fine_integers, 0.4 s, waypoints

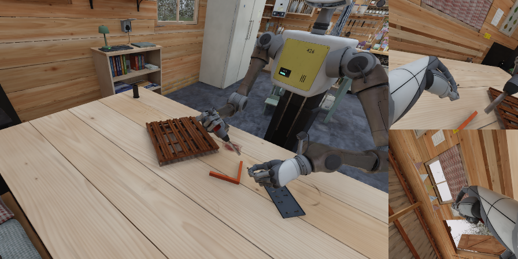R 706 87 319, 5 52 85, 100 1 -7, 0, tips 25 81 121, 25 86 104, 6 47 79, -12 39 73. L 681 260 159, 34 -75 -57, -93 -35 -10, 0, tips 19 -45 122, 20 -56 123, 7 -48 69, -11 -46 61. Base. Camera 1104 475 605, -50 -65 -57, -83 55 9
70559,8704,31872,-4758,-3803,-14946,0,2476,8128,12109,2494,8619,10429,588,4658,7877,-1219,3860,7259,68130,25963,15858,19665,-14439,11131,0,1866,-4460,12240,1999,-5598,12312,713,-4797,6906,-1078,-4600,6131,0,0,0

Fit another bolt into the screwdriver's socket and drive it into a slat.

70548,8722,31954,-4757,-3786,-14945,49,2821,9610,10892,2500,8000,10414,575,4794,7610,-1237,4062,6878,65779,23123,14533,19514,-14469,11218,6,1765,-4959,12039,1993,-5264,12126,712,-4799,6899,-1076,-4564,6138,1,0,-1
